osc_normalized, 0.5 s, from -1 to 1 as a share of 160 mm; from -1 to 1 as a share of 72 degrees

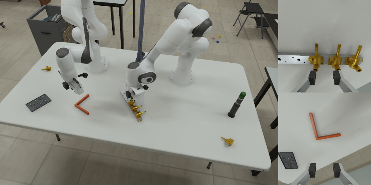R 510 -320 191, 0 0 -100, 57 82 0, 34. L 417 42 82, 4 1 -100, 75 66 4, 34. Camera 1295 226 1075, -69 -12 -72, -19 98 2

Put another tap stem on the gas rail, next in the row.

[0.000, 0.000, 0.000, 0.000, 0.000, 0.000, 0.14, 0.169, 0.711, 0.047, 0.004, -0.019, 0.247, 0.34]
